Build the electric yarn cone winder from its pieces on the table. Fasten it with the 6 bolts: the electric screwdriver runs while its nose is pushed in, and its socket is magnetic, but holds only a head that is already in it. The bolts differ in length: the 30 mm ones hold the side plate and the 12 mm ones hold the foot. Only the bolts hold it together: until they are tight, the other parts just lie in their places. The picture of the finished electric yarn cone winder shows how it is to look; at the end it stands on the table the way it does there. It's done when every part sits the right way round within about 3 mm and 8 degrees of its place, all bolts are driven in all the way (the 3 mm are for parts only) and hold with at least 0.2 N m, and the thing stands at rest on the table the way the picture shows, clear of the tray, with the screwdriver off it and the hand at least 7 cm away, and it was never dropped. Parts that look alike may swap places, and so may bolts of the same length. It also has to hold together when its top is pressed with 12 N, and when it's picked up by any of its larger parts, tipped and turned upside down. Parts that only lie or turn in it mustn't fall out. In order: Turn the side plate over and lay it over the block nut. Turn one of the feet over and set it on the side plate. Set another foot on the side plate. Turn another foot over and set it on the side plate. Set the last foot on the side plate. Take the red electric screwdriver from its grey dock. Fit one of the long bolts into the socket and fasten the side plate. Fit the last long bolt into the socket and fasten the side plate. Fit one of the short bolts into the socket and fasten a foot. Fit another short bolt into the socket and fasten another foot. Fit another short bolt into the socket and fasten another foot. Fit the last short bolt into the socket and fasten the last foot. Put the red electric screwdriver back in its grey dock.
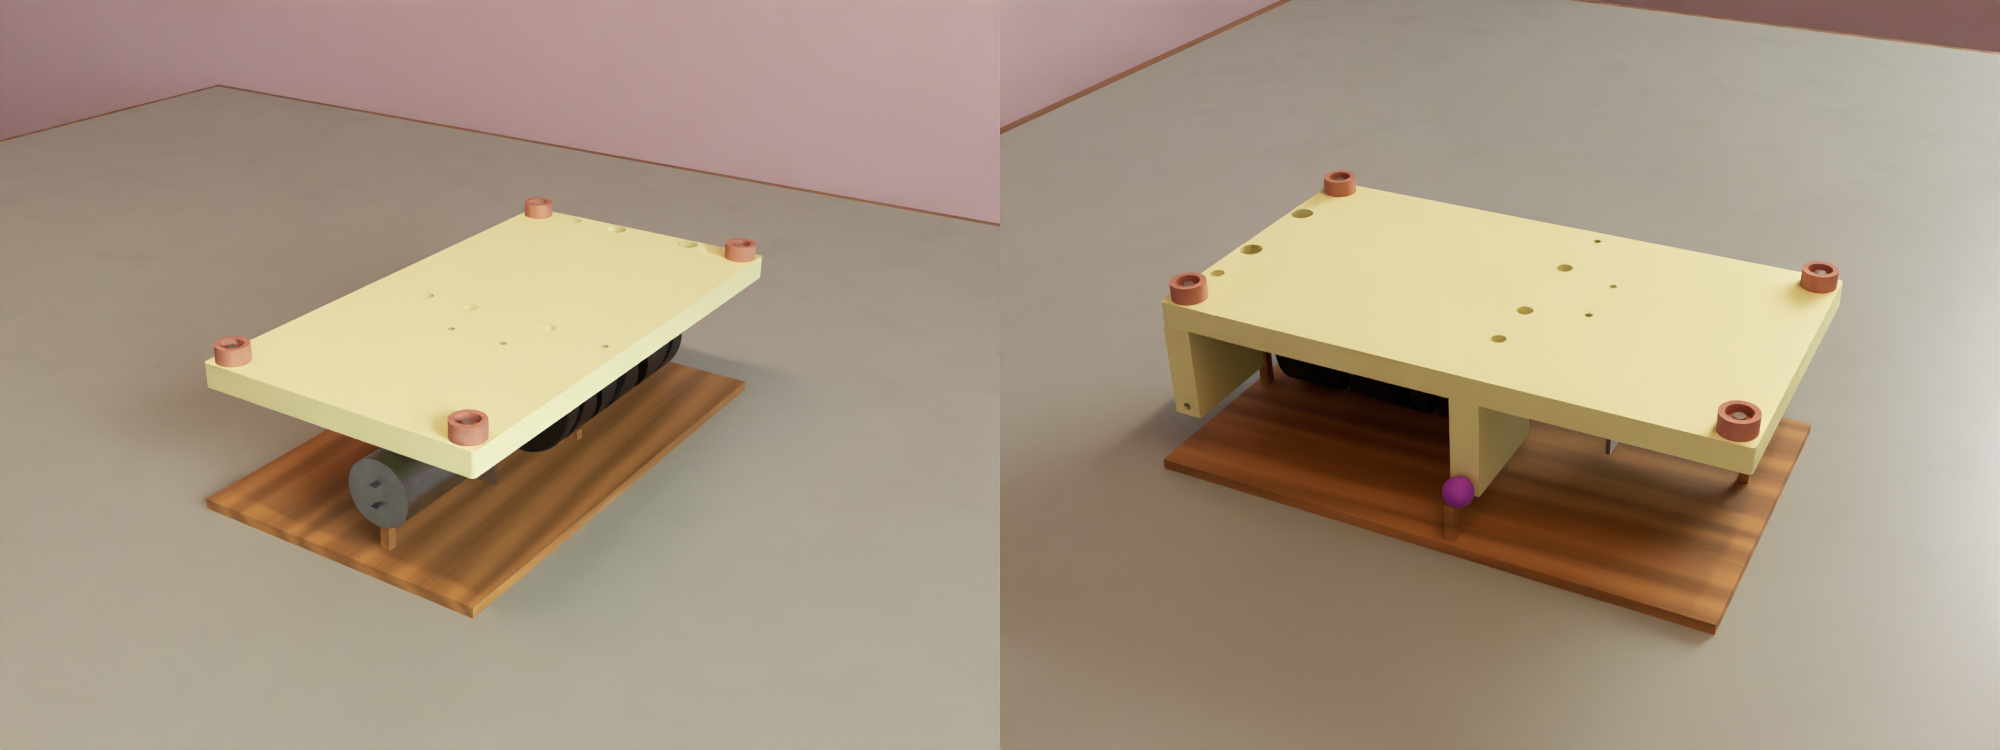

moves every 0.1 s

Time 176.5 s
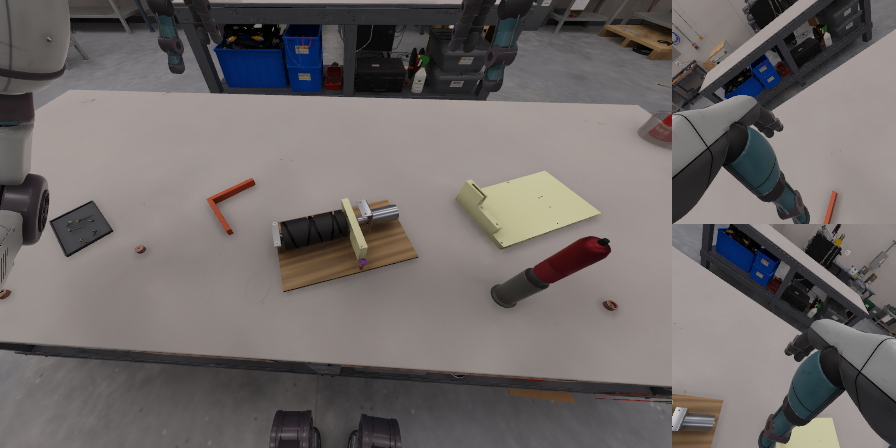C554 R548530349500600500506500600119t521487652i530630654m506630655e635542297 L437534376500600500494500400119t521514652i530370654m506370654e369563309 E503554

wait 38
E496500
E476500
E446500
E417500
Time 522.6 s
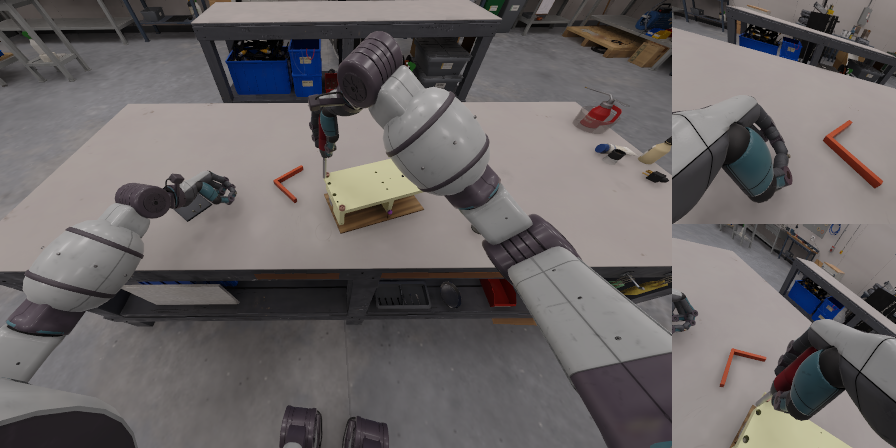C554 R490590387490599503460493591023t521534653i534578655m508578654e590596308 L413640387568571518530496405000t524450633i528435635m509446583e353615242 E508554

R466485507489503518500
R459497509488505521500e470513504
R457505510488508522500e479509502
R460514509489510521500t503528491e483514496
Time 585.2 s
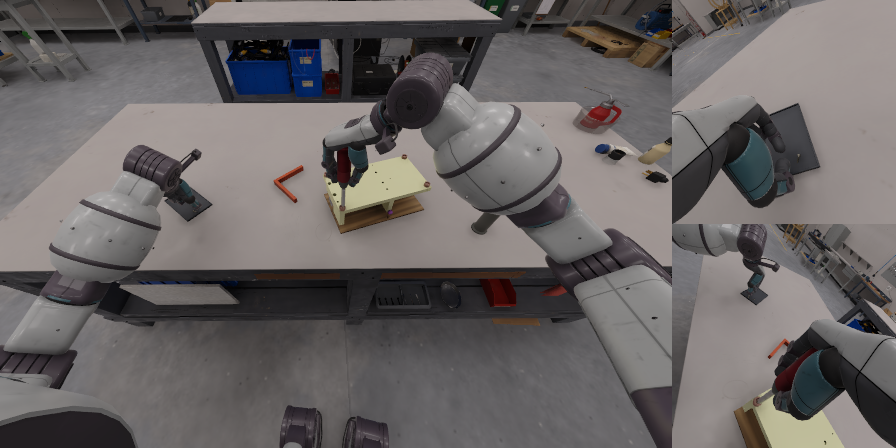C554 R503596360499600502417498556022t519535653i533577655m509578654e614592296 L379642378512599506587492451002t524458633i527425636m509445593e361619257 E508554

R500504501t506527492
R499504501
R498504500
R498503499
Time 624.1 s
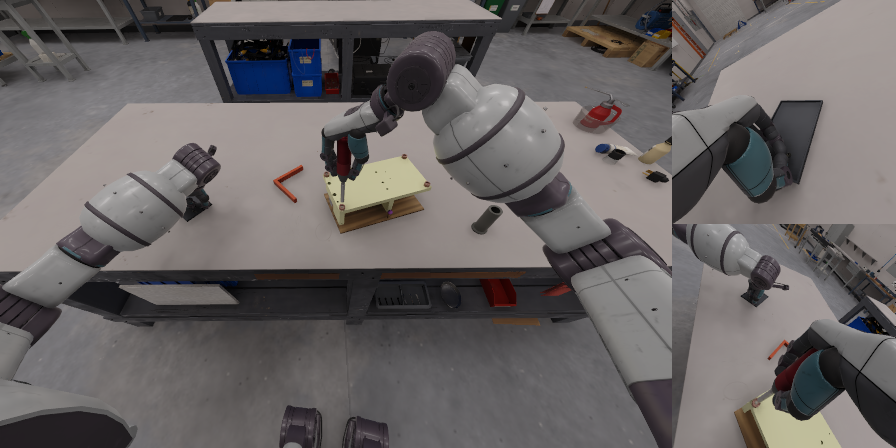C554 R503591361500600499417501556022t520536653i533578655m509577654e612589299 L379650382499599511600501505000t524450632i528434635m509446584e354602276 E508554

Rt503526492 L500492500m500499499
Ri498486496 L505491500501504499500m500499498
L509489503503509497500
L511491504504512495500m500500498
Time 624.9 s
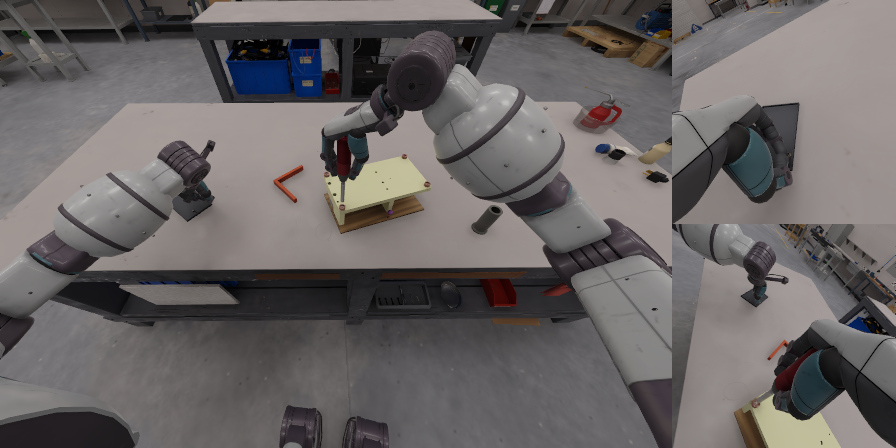C554 R503591361500600499417501556022t520535653i534577655m509577654e613589299 L387644385512598518597492478000t524450632i528434635m509445581e349598270 E508554

L512496505504513493500
L512496506505512493500e490490490
L512496506505512493500
L511496506505512493500
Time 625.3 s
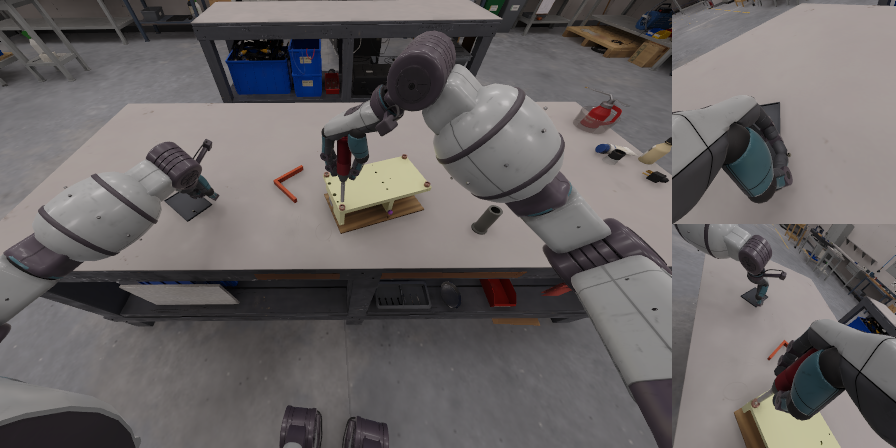C554 R503591361500600499417501556022t520535653i534577655m509577654e613589299 L392643388524595520591485461000t524450632i528434635m509445582e346594267 E508554

L511496505504512492500
L510496505504512492500
L510496506505512493500
L510498506505511493500
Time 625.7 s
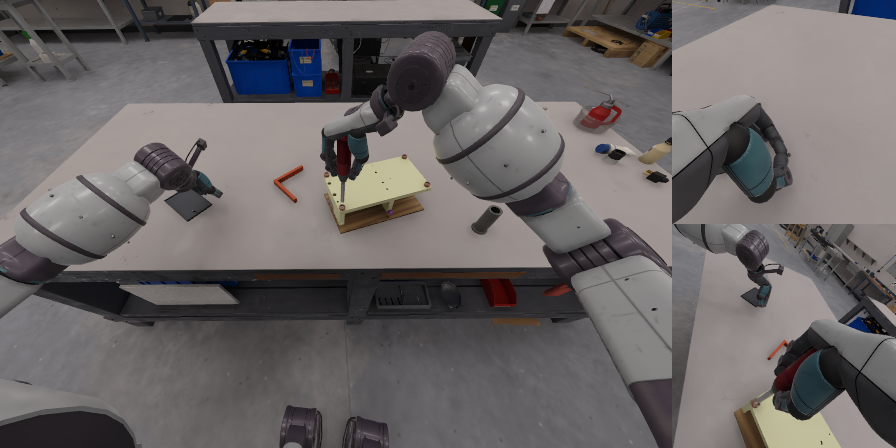C554 R503591361500600499417501556022t520535653i534577655m509577654e613589299 L397641390536591520581480446000t524450632i528434635m509445582e343592263 E508554

L509498505504510493500
L508498505503510492500
L508498505503510493500
L508499505503510493500
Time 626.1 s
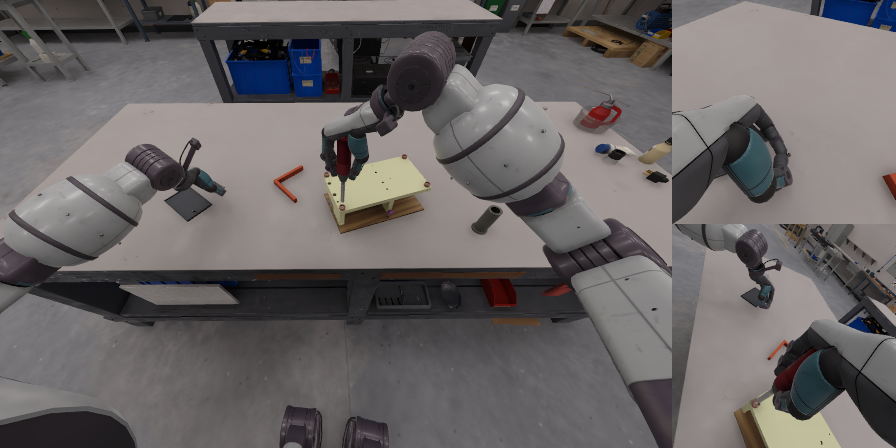C554 R503591361500600499417501556022t520535653i534577655m509577654e613589299 L402640392547586518571475434000t524450632i528434635m509445582e342591261 E508554

L508500504503509493500
Ri497486495 L507499504503508493500
L507499504503508493500
L508499505503509493500
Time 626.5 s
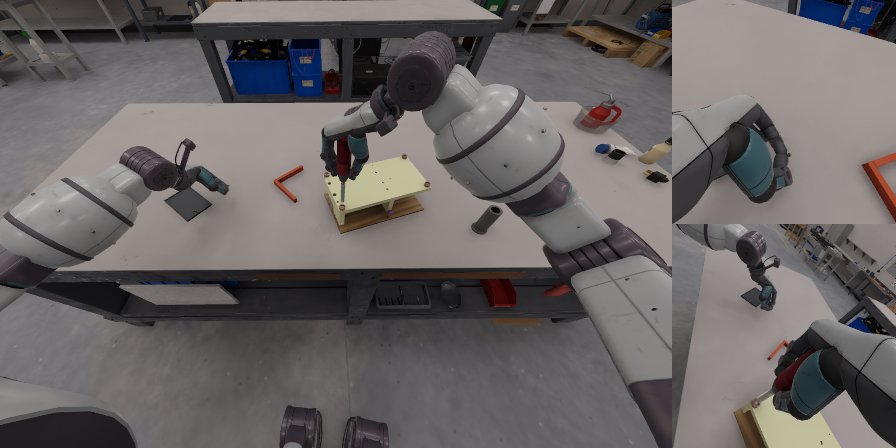C554 R503591361500600499417501556022t520535653i534577655m509577654e613589299 L405640393557581514560471425000t524450633i528434635m509445582e341591260 E508554

Rt504527491 L508500505502509494500
L508500504502508494500
L508500503502508493500
L507501503502508493500
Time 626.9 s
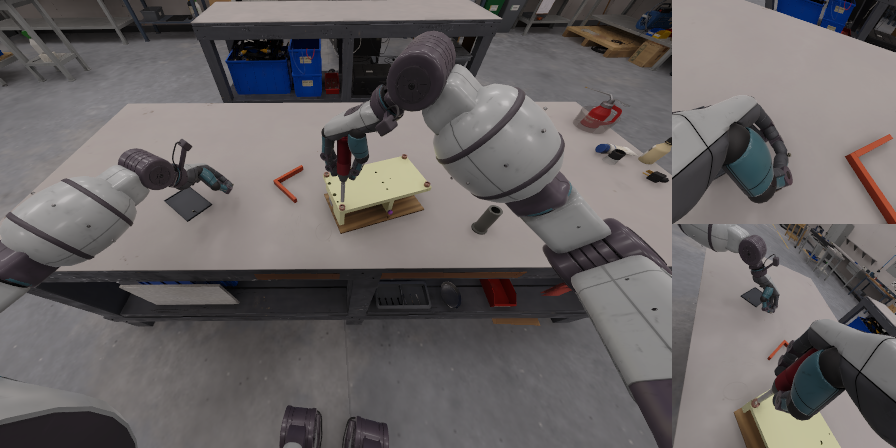C554 R503591361500600499417501556022t520535653i533577655m509577654e612589299 L409640395565575509547469418000t524450633i528434635m509445582e342591260 E508554

L507501504502508494500
L507501505502508494500
L507502504502508494500
L507502504502508494500
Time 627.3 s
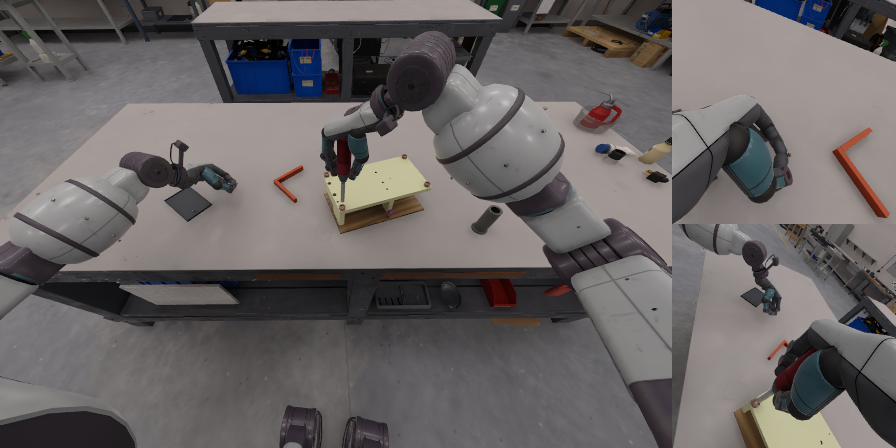C554 R503591361500600499417501556022t520535653i533577655m509577654e612589299 L412640396572570503535468412000t524450633i528434635m509445582e343594262 E508554

L507502503502507494500e504505504
L506501503502506494500
L505500503501505495500
L504500503501504497500
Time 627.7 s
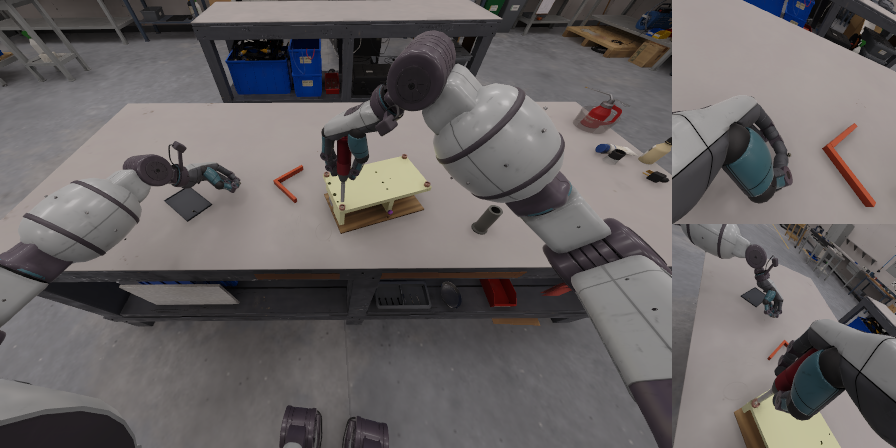C554 R503591361500600499417501556022t520535653i533577655m509577654e613589299 L415640397577564498525467409000t524450633i528434635m509445582e345596263 E508554

hold
hold
hold
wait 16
R500498500
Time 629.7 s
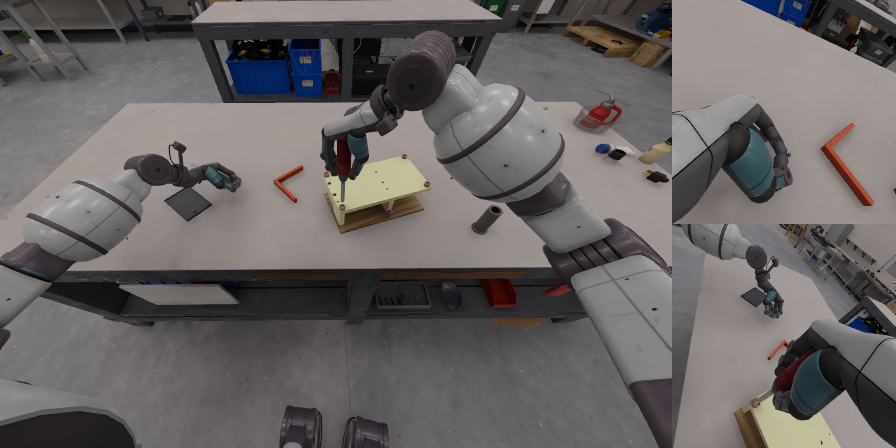C554 R503591361500600499417501556022t520535653i533577655m509577654e612589299 L415640398577564498524468409000t524450633i528434635m509445582e346597264 E508554

R500493500
R500486500
R499474501500501500500
R496466505499502501500
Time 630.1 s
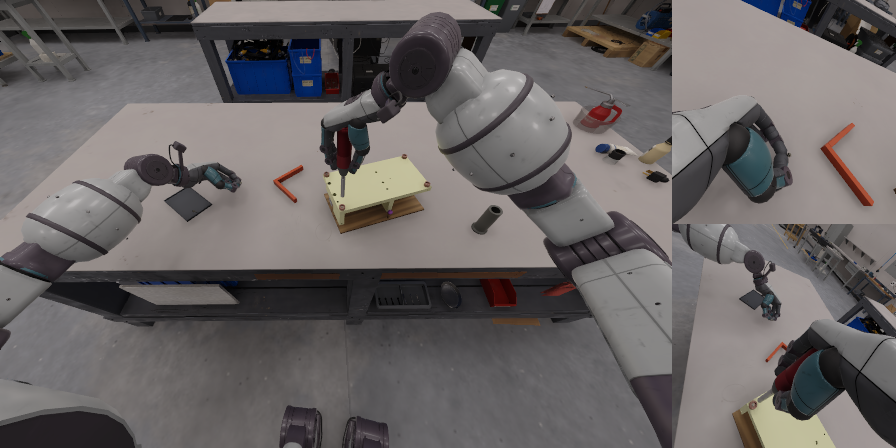C554 R503584361500600499417501556022t520535653i533577655m509577654e612586301 L415640398577564498524468409000t524450633i528434635m509445582e346597264 E508554

R484476518496508504500
R470498532493515508500
R461513539491519510500
R459516539490520510500
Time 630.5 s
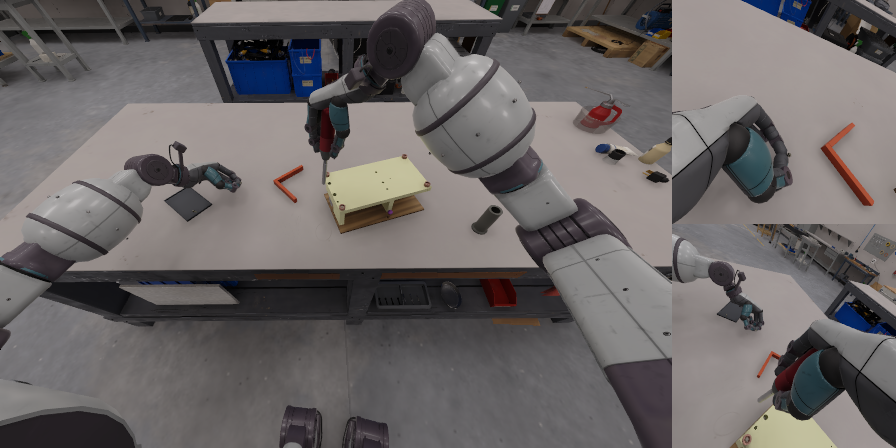C554 R491583373488599489430499572022t520535653i533577655m509577654e601586308 L415640397577564498524468409000t524450633i528434635m509445582e346597264 E508554

R460516537490521510500e464511512
R461518536490521510500
R462519536490520510500
R461522536489519511500
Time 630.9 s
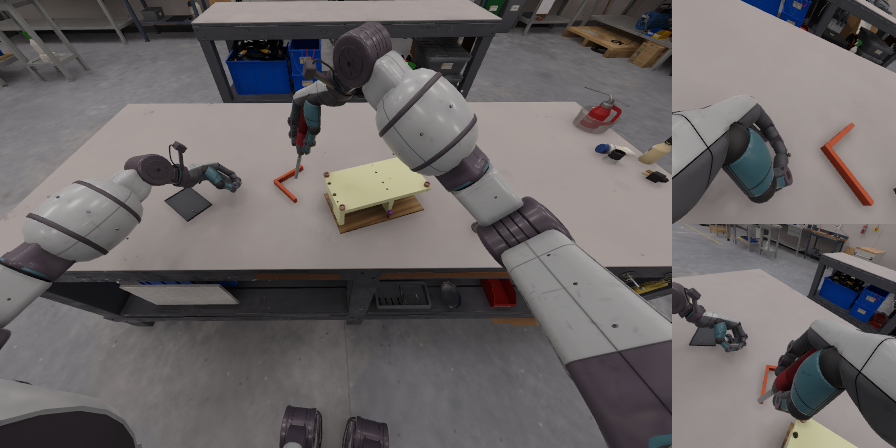C554 R474590387471593479452505588022t520535653i533577655m509577654e586590313 L415640398577564498524468409000t524450633i528434635m509445582e346597264 E508554

R462524535488519511500
R463526533486519511500
R464527532486519511500
R464529532485519512500
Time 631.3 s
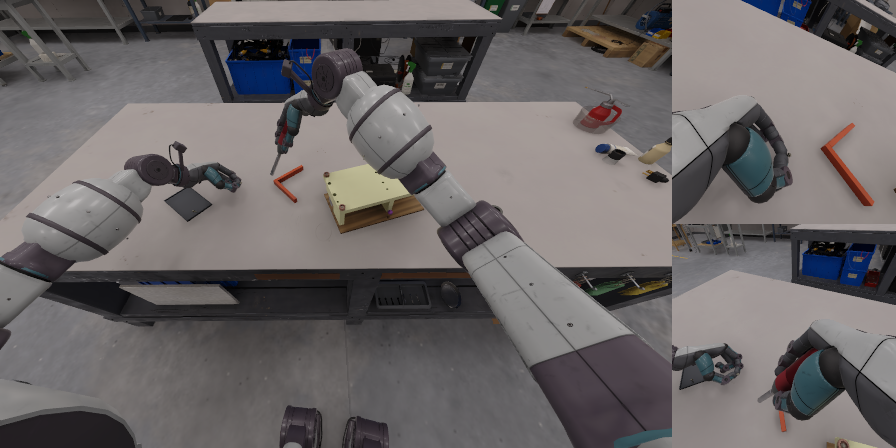C554 R458600400451582471474518595022t520535653i533577655m509577654e569595315 L415640398577564498524468409000t524450633i528434635m509445582e346597264 E508554

R463530529485518512500
R464530525486517511500e463508500
R466528516490513508500e477501502
R471526508494509505500e487498502
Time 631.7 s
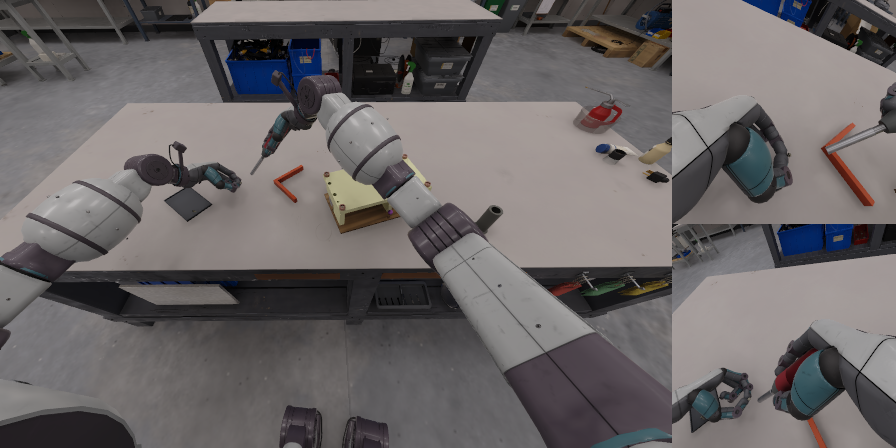C554 R444611409434568468489534594022t520535653i533577655m509577654e554597315 L415640397577564498524467409000t524450633i528434635m509445582e346596264 E508554

R479519501498505502500e496496502
R486514497e503495503
R493507497
hold
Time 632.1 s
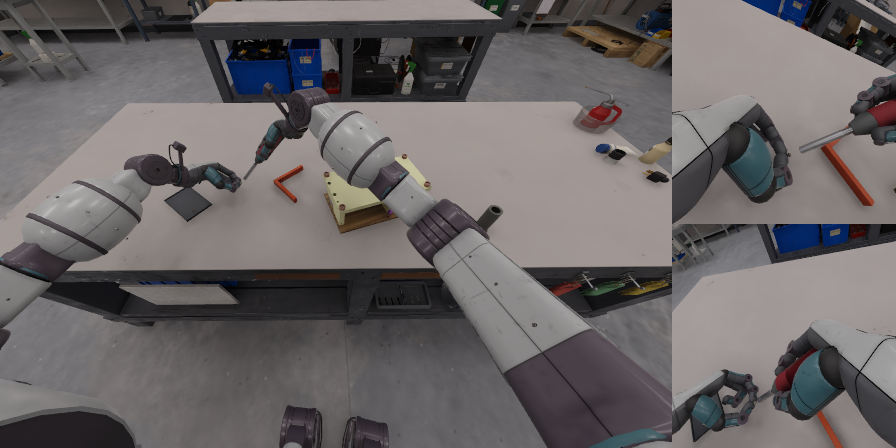C554 R438616409433567469491534593022t520535653i533577655m509577654e553596317 L415640398577564498524468409000t524450633i528434635m509445582e346597264 E508554

hold
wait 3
R500500500
hold
hold
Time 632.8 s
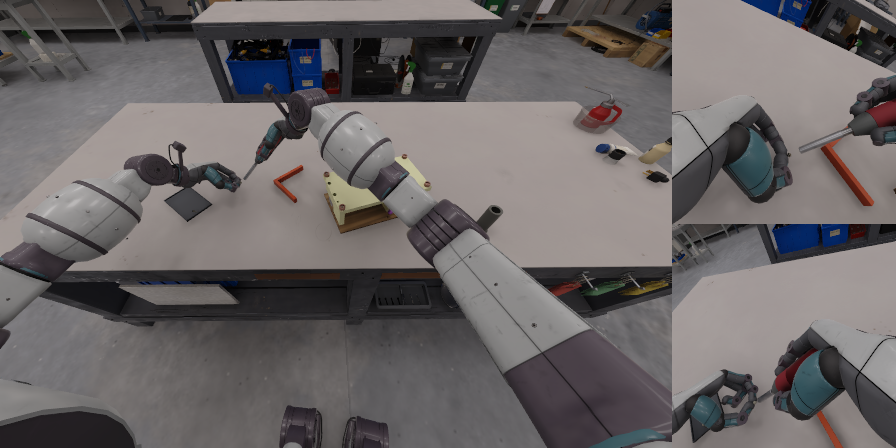C554 R438616409433567469491534594022t520535653i533577655m509577654e553596316 L415640398577564498524468409000t524450633i528434635m509445582e346596264 E508554

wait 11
Lm500500501
L501499500499500501500
L502498500498500503500m500500502
L504497502497500506500
L505497503497500507500
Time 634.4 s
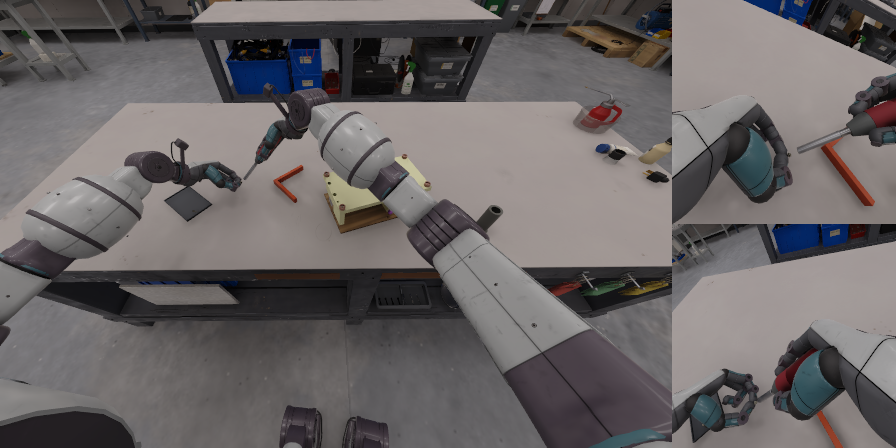C554 R438616409433567469491534594022t520535653i533577655m509577654e553596317 L416639398574567496526466409000t524450633i528434635m509445584e346595266 E508554

L505496503498500506500
L504494502499500503500m500500501
L503494501
L503496500
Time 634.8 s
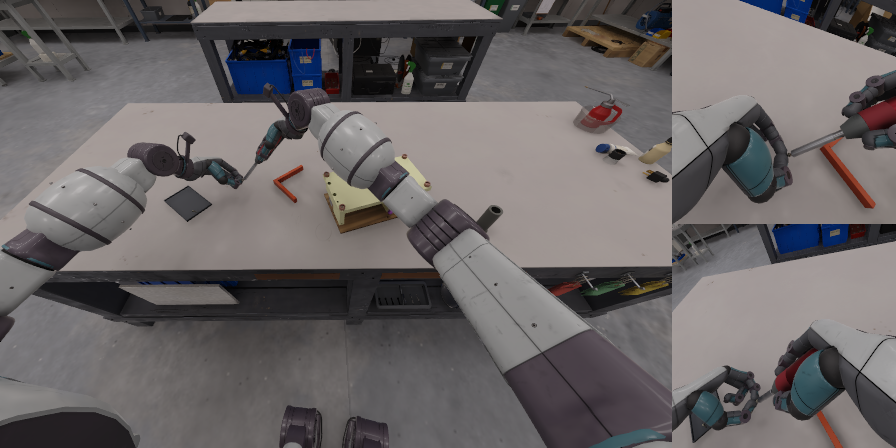C554 R438616409433567469491534594022t520535653i533577655m509577654e553596316 L417638399571570495527466410000t524450633i528434635m509445585e346594269 E508554

Ri498486496 L502498500
L502498499
hold
L502500499
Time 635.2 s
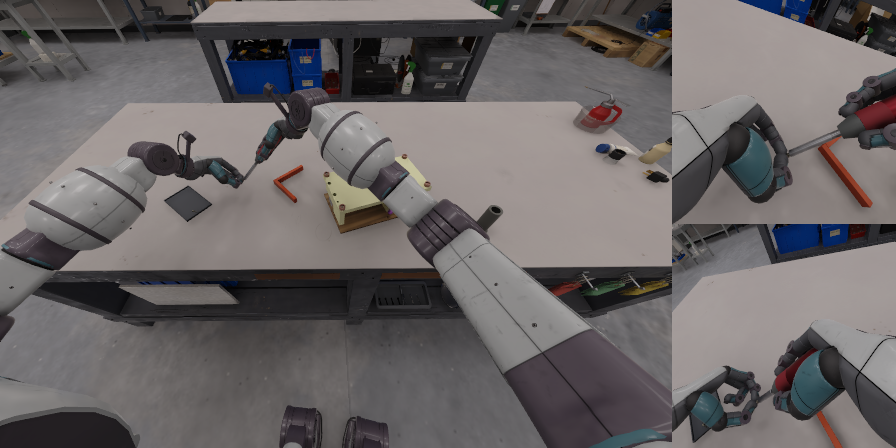C554 R438616409433567469491534594022t519535653i534577655m509577654e553596317 L418637398571570495527466410000t524450633i528434635m509445585e346594269 E508554

L502501501
hold
Rt505527491 L500500502
L499499503
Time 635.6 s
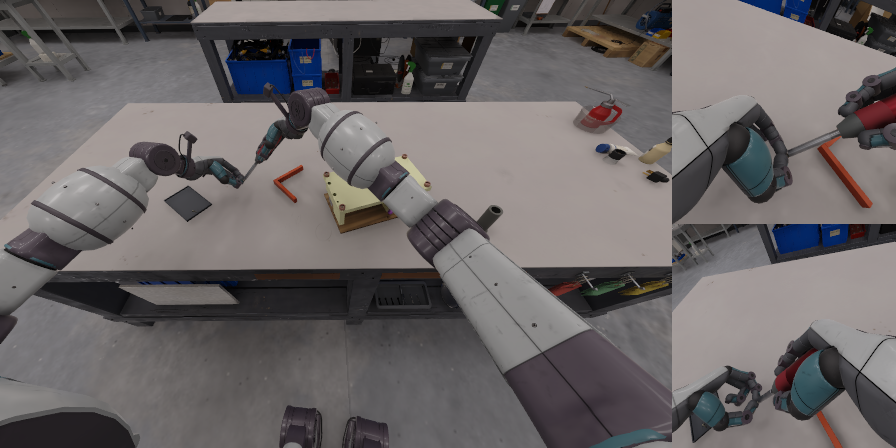C554 R438616409433567469491534594022t520535653i534577655m509577654e553596316 L418638399571570495527466410000t524450633i528434635m509445585e347595269 E508554

L498498502
L498497501
L499496499
Ri497486495 L500497498i501503499
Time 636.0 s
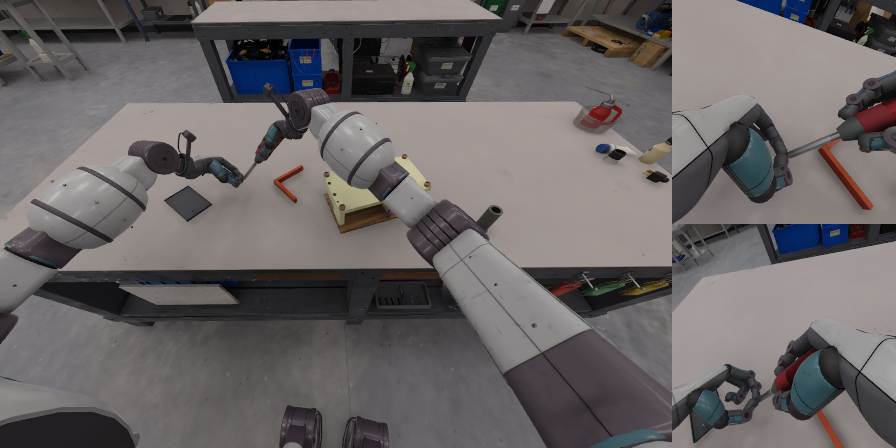C554 R438616409432567469491534594022t520535653i534577655m509577654e553596316 L418637399571570495527466410000t524450633i528434635m509445585e347595269 E508554

L501498498t501497499i501503498
L502501498t501496499i501504498m500500499
L503501500t501496498m500500498
L503502501t501495498i501505497m500500497
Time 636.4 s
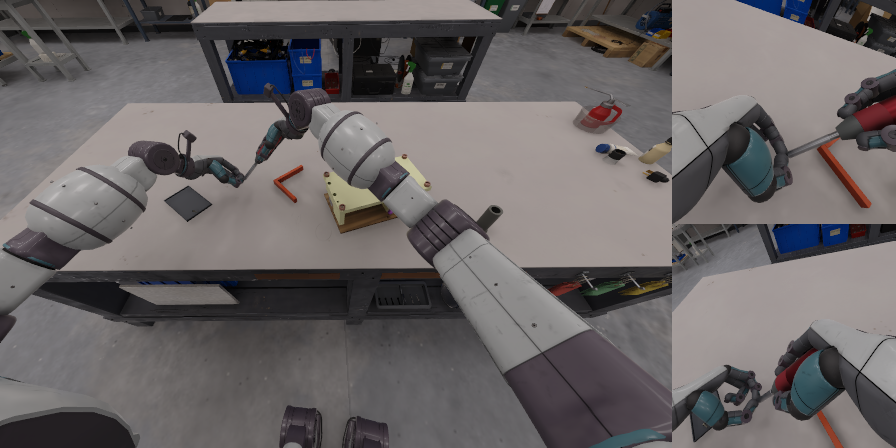C554 R438616409433567469491535593022t520535653i533577655m509577654e553596316 L418637399571570495527466410000t524450633i528434635m509445584e347595269 E508554

L501501503i501506497m500500497
L500500503m500500497
L499498502t501494497
L498497501m500499498
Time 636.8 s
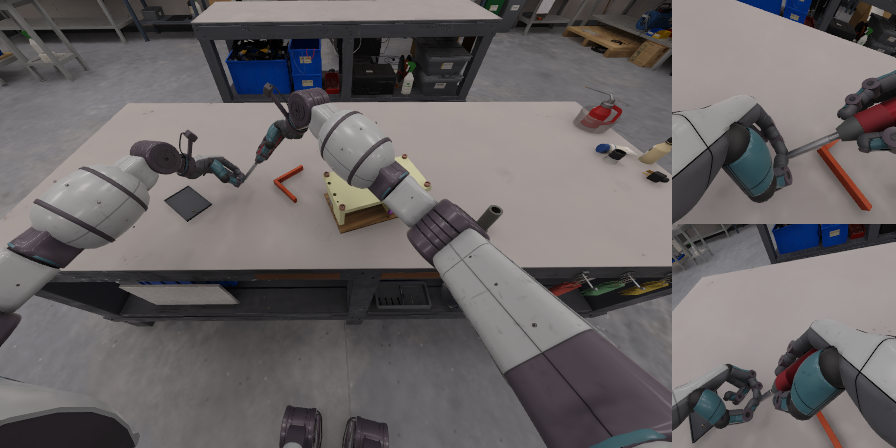C554 R438616409433567469492534594022t520536653i533578655m509577654e553596317 L418637400571570495527466410000t524450633i528435635m509445581e347595270 E508554

L498497499t501497498i500503498m500499500
L499497497m500500502
L501499496m500501504
L503500497
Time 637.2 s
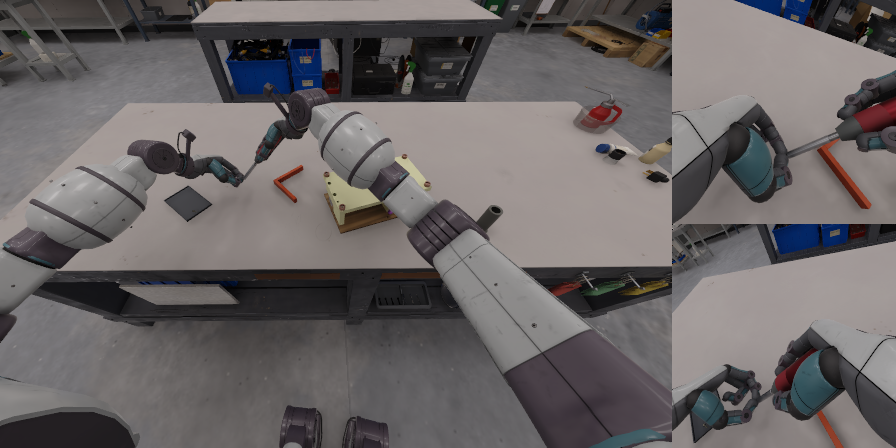C554 R438616409432567469491534594022t520535653i533577655m509577654e553596316 L418636399571570495527466410000t524450633i528434635m509445582e347594269 E508554

L503501499
L503501501t501496498i501505497m500500499
L503499502
L503497502t501495498i501506497m500500498
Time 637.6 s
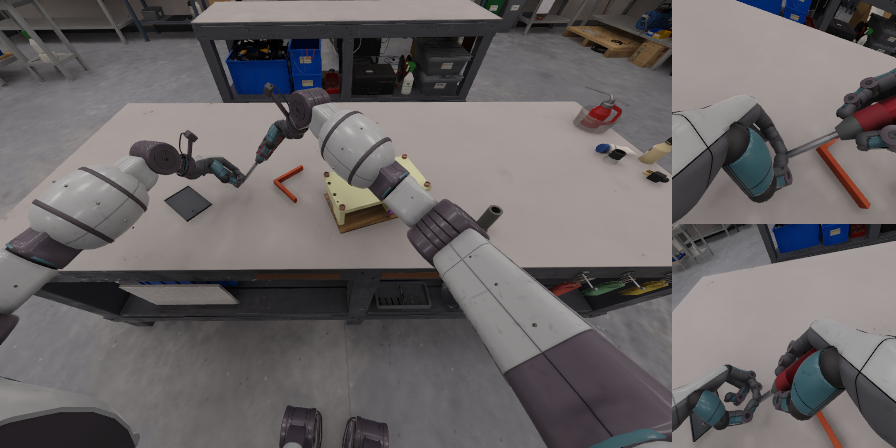C554 R438616409433567469491535593022t520535653i533577655m509577654e553596317 L419637399571570495527466410000t524450633i528434635m509445583e347595269 E508554

Rt504526492 L502496501t501497499i500504498
L503496501t502498499i501503498m500500501
L503496501m500500502
L503496502m500500503
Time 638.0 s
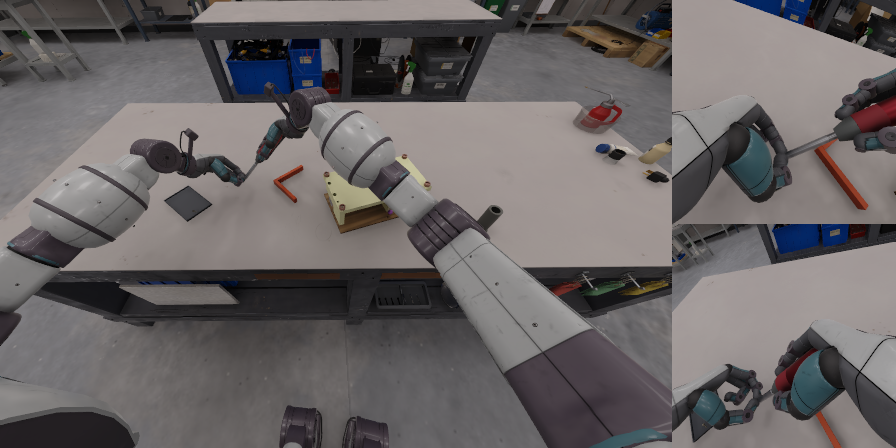C554 R439615409433567469491534593022t520535653i533577655m509577654e554596317 L420636400571570495527466410000t524450633i528434635m509445583e347595270 E508554

hold
Li500504498
Lt501497499
Li501505497m500500499
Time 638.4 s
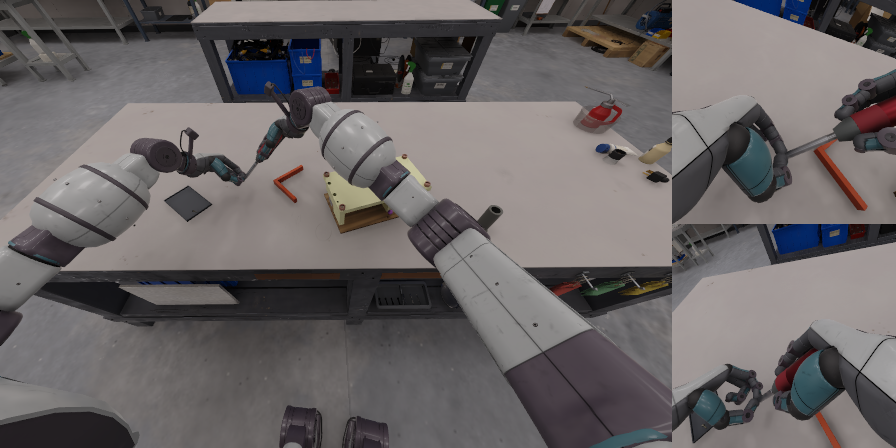C554 R439615409433567469491534594022t520535653i533577655m509577654e554596317 L420636400571570495527466410000t524450633i528434636m509445585e348595270 E508554

Lt502496498m500500498
Lt501496498
Li501506497m500500498
hold
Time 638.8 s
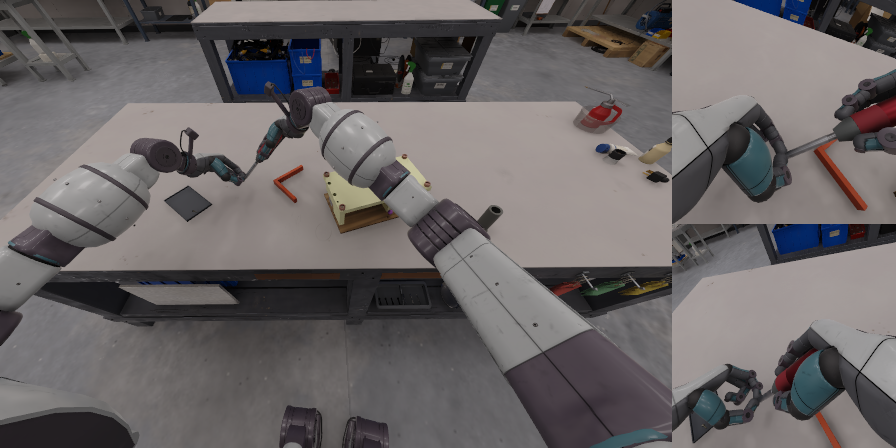C554 R439615409433567469491534594022t520535653i533577655m509577654e554596317 L420636400571570495527466410000t524449633i528434635m509445583e348595270 E508554

Lm500500498
hold
hold
Lt501497498i501504498m500500501
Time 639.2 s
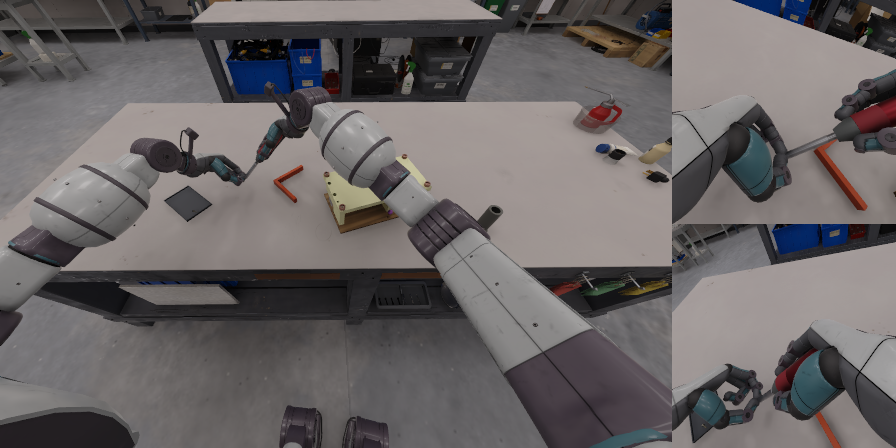C554 R439615409433567469491534594022t519535653i533577655m509577654e554596317 L420636400571570495527466410000t523449633i528434636m509445581e348595270 E508554

Lm500500502
Lm500500503
hold
hold
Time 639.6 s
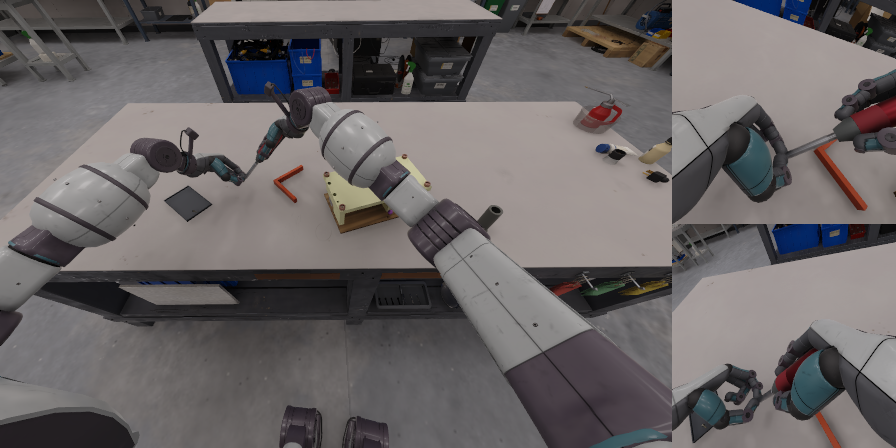C554 R439615409433567469491534594022t519535653i533577655m509577654e554596317 L420636400571570495527466410000t524449633i528434636m509445584e348595270 E508554

Li501505497
Lt502496498m500500499
hold
Lm500500498
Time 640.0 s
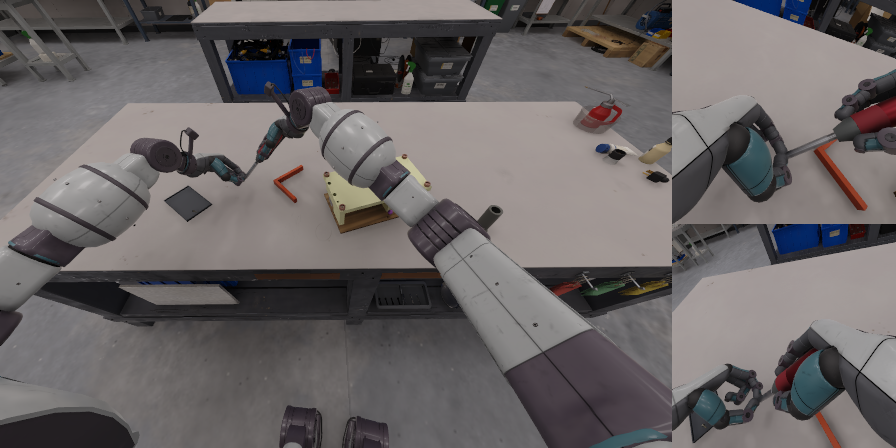C554 R439615409433567469491534594022t519535653i533577655m509577654e554596317 L420636400571570495527466410000t524449633i528434636m509445583e348595270 E508554

hold
hold
Li501506497
Lt501496498i501505498
